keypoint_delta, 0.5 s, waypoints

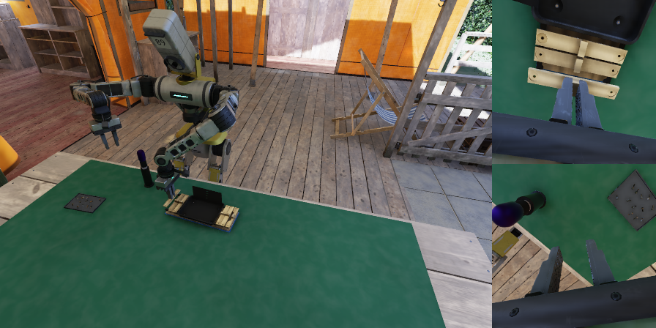R -580 600 960, 0 100 0, -72 0 -69, 32. L -320 789 844, 1 100 0, -32 0 -95, 7. Base. Camera 852, 1 59 81, 100 -2 0

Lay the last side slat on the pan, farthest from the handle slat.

R500500500497500497503500503 L501517501500500505496501492 B500500500
